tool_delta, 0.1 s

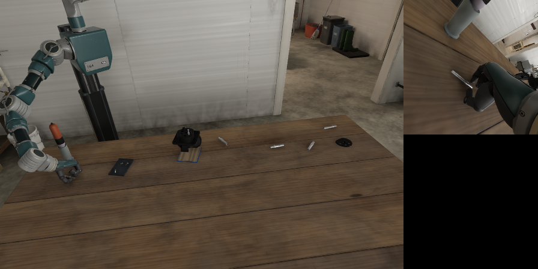R -630 763 826, 20 98 -6, 32 0 95, 7, tips 18 31 107, 18 63 108, 6 43 74, -10 40 66, -21 39 59. Base. Camera 761, -3 56 83, 100 6 0

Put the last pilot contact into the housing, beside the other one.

R500500502500500500499t500500500i500500500m500500500r500500499l500500500 B500500500
